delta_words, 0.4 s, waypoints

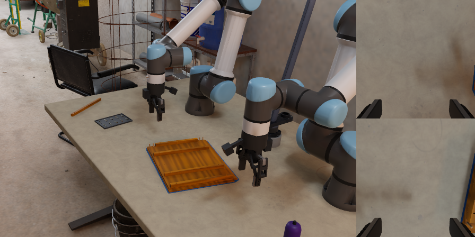R -70 690 1501, 1 100 -1, 42 -1 -91, 85. L 238 637 977, 0 100 0, -32 0 95, 85. Camera 1547, 2 43 90, 100 -4 0

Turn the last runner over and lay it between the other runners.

R left 110 down 14 away 108 tipaway 1 ccw 4 L right 0 tipaway 0 open 1
